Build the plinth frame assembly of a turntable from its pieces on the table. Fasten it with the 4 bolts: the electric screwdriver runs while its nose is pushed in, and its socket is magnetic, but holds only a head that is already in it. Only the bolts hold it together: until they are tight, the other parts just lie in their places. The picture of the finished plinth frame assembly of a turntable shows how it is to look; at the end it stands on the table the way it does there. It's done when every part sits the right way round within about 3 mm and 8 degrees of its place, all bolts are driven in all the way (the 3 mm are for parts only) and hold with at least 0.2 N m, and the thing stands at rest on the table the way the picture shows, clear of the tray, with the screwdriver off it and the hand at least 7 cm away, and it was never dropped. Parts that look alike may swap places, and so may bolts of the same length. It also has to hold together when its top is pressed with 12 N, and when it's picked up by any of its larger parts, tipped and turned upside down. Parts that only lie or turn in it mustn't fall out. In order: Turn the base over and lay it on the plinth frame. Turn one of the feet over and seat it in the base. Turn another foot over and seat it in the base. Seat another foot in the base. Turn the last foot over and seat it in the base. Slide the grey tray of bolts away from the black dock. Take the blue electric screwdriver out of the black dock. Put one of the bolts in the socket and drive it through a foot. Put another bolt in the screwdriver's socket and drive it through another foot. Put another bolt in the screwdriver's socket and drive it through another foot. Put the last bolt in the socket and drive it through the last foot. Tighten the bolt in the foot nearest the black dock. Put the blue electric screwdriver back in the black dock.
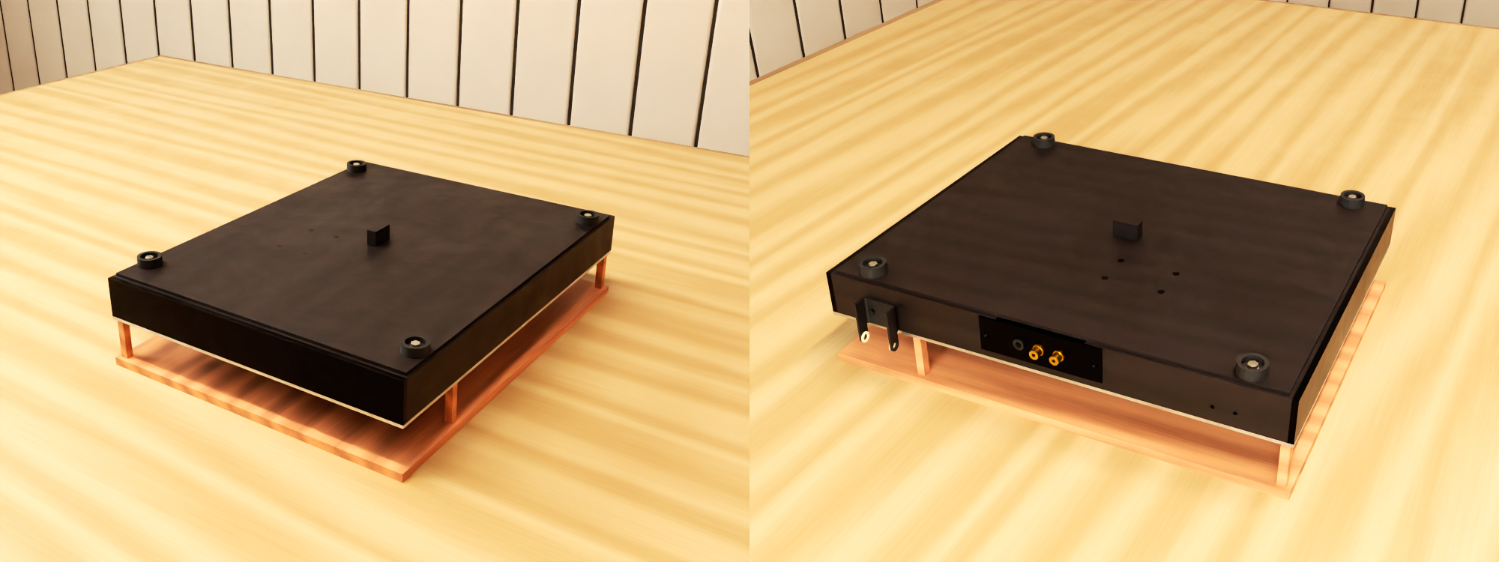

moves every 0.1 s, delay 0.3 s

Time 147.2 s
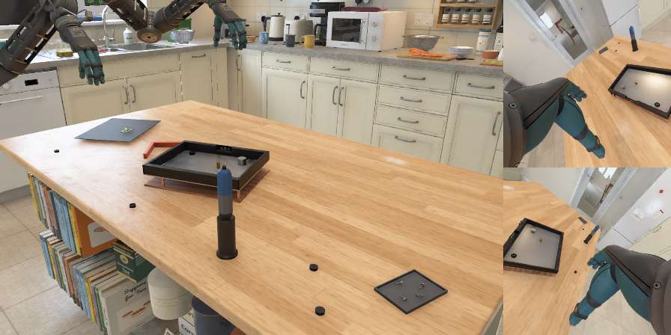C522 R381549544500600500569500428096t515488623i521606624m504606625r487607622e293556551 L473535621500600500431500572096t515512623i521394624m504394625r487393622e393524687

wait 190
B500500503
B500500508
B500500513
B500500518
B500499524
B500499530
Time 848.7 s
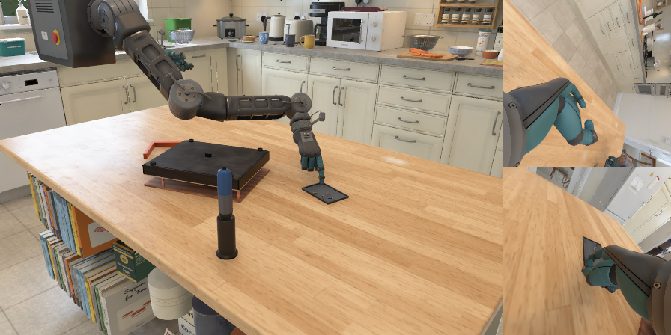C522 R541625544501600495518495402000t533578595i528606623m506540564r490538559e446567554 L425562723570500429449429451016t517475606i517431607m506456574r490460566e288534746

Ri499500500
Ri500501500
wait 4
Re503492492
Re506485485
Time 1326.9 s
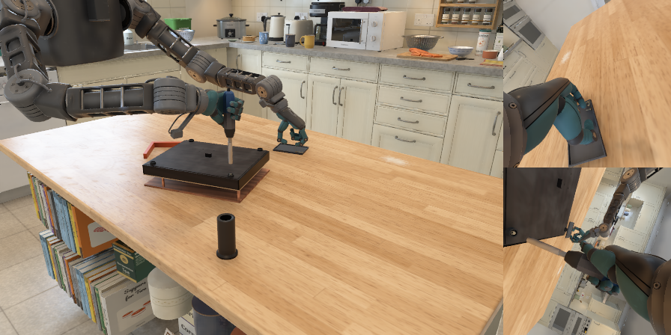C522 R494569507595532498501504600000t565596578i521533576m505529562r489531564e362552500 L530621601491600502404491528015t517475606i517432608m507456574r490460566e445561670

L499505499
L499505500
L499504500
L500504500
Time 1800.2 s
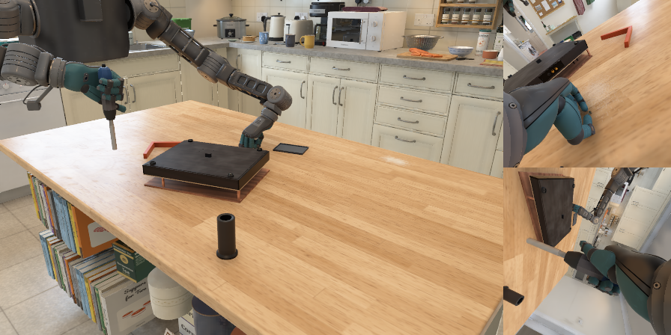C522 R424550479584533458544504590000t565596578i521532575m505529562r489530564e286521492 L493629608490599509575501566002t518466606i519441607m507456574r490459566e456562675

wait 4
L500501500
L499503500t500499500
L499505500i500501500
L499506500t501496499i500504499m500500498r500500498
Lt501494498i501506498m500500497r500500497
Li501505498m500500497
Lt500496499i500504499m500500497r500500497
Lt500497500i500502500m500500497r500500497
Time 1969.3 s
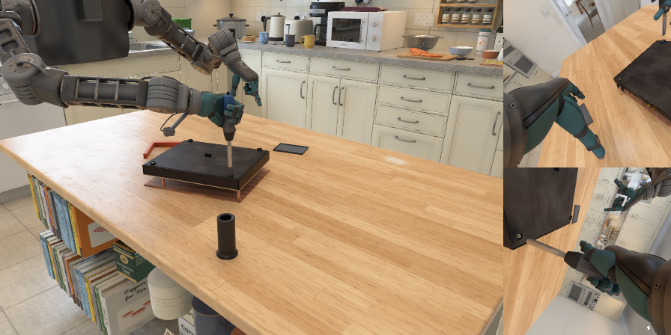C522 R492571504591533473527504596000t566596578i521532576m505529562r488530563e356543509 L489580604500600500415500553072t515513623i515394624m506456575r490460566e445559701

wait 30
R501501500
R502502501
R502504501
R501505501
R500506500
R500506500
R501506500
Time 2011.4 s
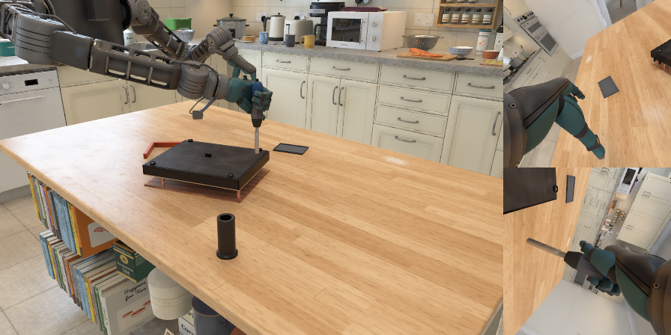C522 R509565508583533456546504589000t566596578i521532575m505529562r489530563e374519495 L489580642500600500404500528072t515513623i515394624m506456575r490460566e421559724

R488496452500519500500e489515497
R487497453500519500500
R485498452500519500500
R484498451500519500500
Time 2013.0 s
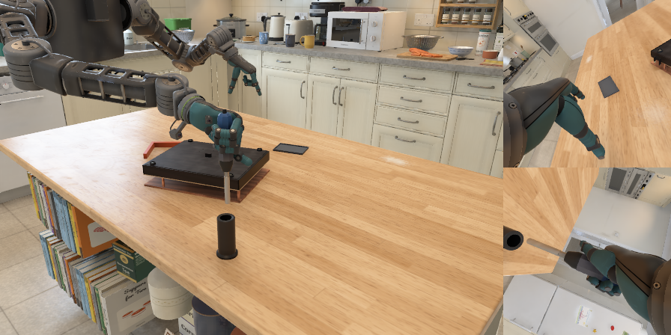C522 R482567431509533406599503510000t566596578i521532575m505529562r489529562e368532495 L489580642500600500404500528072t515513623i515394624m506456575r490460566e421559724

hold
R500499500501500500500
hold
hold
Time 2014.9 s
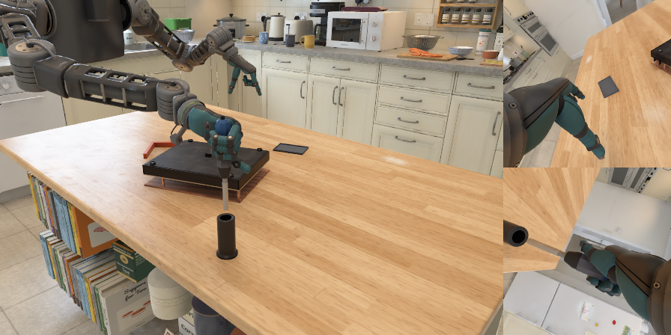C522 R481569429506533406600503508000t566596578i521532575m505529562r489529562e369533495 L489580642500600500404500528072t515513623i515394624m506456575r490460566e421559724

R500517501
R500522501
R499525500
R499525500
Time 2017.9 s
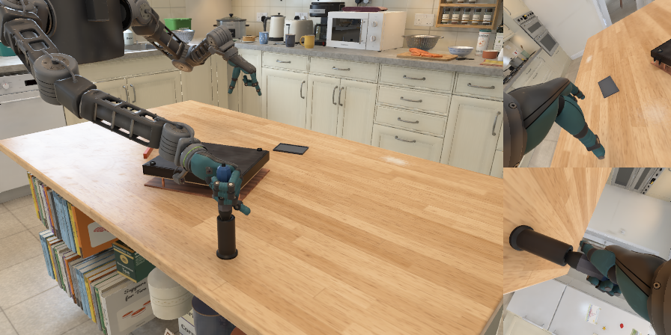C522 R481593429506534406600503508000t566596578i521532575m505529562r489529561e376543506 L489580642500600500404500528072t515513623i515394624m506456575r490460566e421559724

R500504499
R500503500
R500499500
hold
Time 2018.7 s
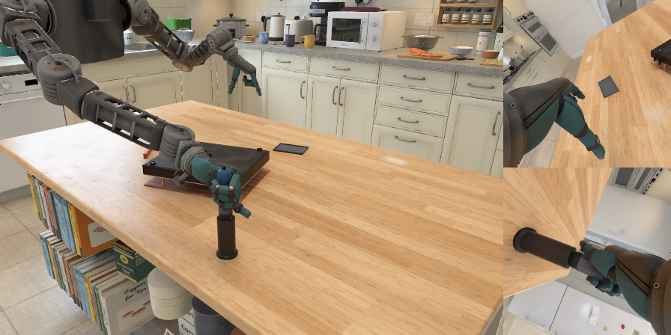C522 R481595429506534406600503508000t566596578i521532575m505529562r489529561e378543507 L489580642500600500404500528072t515513623i515394624m506456575r490460566e421559724

hold
hold
Rm500503496
Ri500501495r500502496
Ri500501496r500502497
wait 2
Rm500502497
hold
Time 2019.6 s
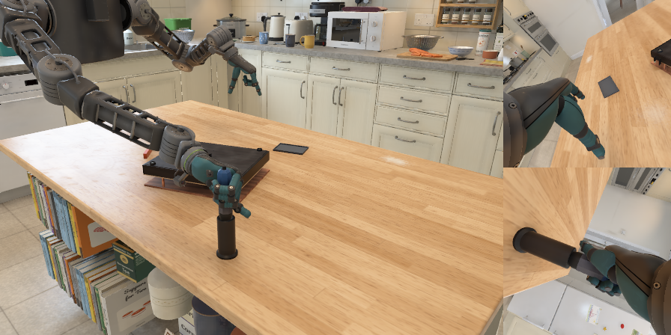C522 R481595429506534406600503508000t566596578i521532576m505529562r489529562e378543507 L489580642500600500404500528072t515513623i515394624m506456575r490460566e421559724

Ri500500496r500502497
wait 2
R500500500i500501497m500502498r500502498
R499500500i500506500m500506503r500505503
R498500502i501513504m500516516r500512512
R496501503i501530518m500534534r499528529
R495501505i501519505m500525518r499519514
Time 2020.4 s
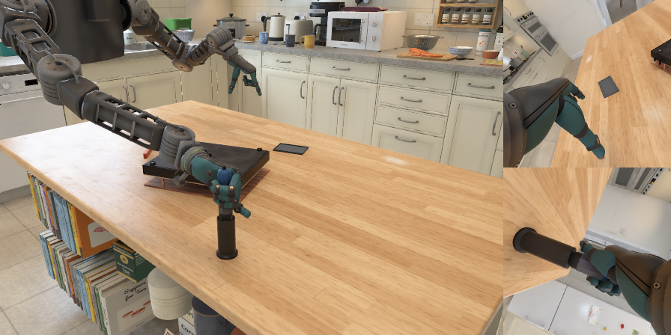C522 R481595429506534406600503508000t566596578i521532576m505529563r489530563e378543507 L489580642500600500404500528072t515513623i515394624m506456575r490460566e421559724

R494502507t499499502i502543516m500556528r497548526
R494501506i502536512m500529518r498538518
Rt500499502i503533508m500517511r498526512
R497500500i501507502m500502502r498502502
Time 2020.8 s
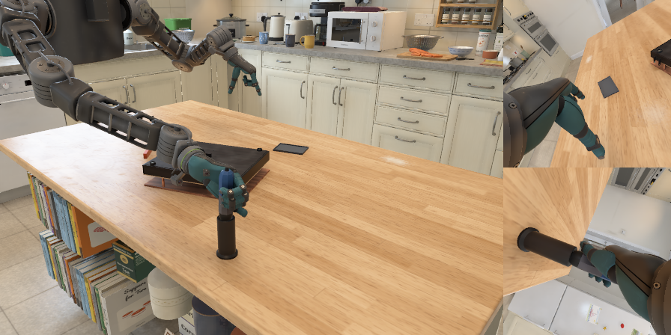C522 R479595430506534406600503508000t564596579i522556592m505557592r488553587e374544504 L489580642500600500404500528072t515513623i515394624m506456575r490460566e421559724

Rt500500499i500493501m500501502r500493501
Rt500500499r500494501
Ri499494501
hold
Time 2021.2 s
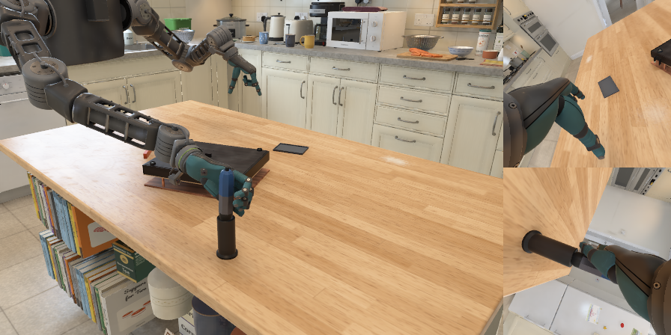C522 R478595432507534406600503508000t564595580i524589604m505583610r487583605e371545502 L489580642500600500404500528072t515513623i515394624m506456575r490460566e421559724

hold
Ri500499500
hold
hold
R500499500
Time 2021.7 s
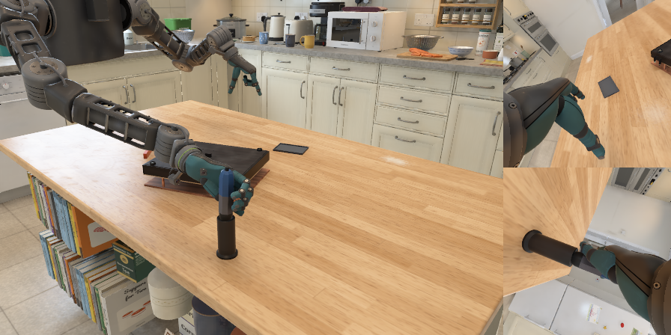C522 R478595431506534406600503508000t564596579i523580605m505585611r487579606e371545502 L489580642500600500404500528072t515513623i515394624m506456575r490460566e421559724

R500497500
R500492499
R500486499
R499479498
R499472498
R499466498
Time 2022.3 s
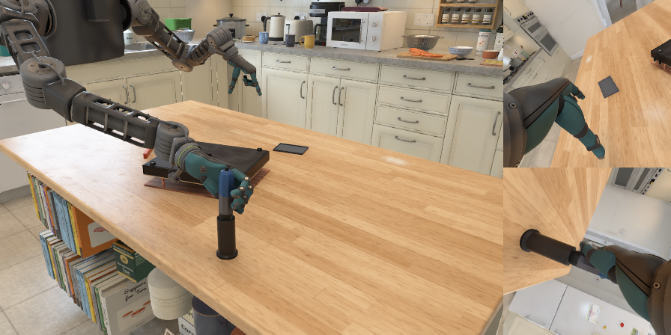C522 R478593431506534406600503508000t564595579i523580605m505585611r487579606e370544501 L489580642500600500404500528072t515513623i515394624m506456575r490460566e421559724

R500462501
R500461501
R500460500e493482489
R500461499
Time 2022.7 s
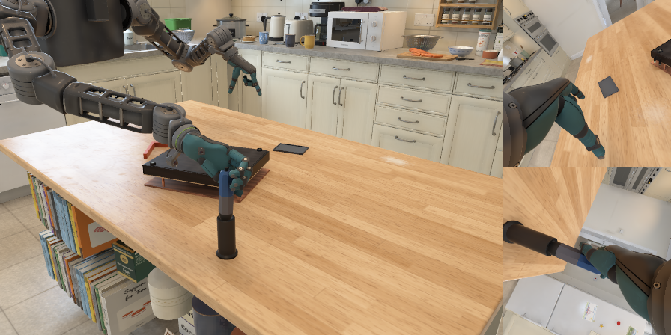C522 R477583431507534406600503508000t565595579i523580605m505585611r487579606e366540497 L489580642500600500404500528072t515513623i515394624m506456575r490460566e421559724

R501463498
R501469498
R501478499
R501487501
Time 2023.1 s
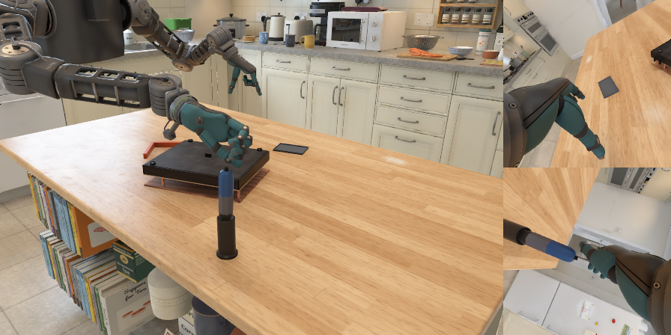C522 R477565431507534406600503508000t565595579i523580605m505585611r487579606e363534492 L489580642500600500404500528072t515513623i515394624m506456575r490460566e421559724

hold
hold
hold
hold
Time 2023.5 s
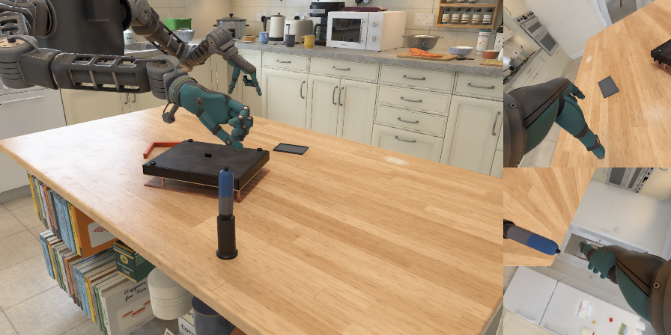C522 R478557431507534406600503508000t565595579i523580605m505585611r487579606e363530491 L489580642500600500404500528072t515513623i515394624m506456575r490460566e421559724

hold
hold
hold
hold
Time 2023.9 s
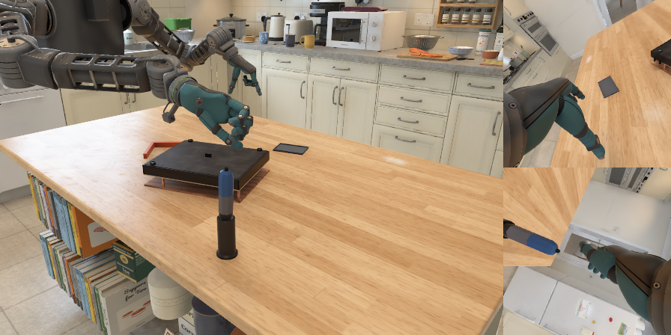C522 R478557431506534406600503508000t565595579i523580605m505585611r487579606e363530491 L489580642500600500404500528072t515513623i515394624m506456575r490460566e421559724

hold
hold
hold
hold
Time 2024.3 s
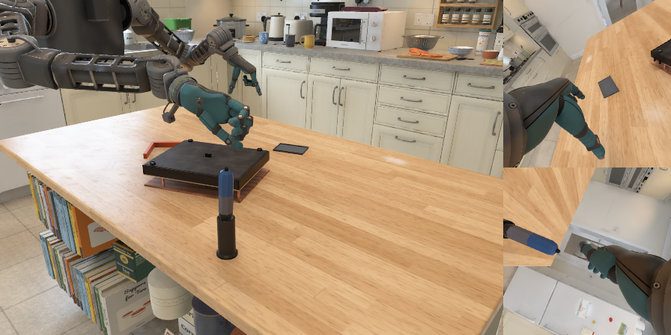C522 R478557431506534406600503508000t565595579i523580605m505585611r487579606e363530491 L489580642500600500404500528072t515513623i515394624m506456575r490460566e421559724

done
